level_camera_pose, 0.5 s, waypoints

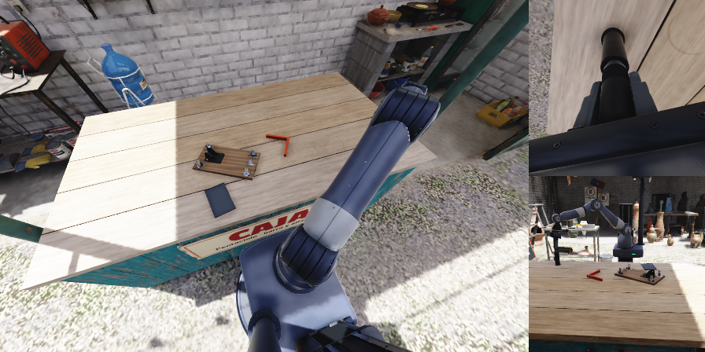R 512 555 594, 9 99 13, -82 0 57, 33. Base. Camera 1469, 0 82 57, 100 0 0
R628639399509599513418500557033 B500500500

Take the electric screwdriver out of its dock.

R628634399509599514418499557000 B500499500
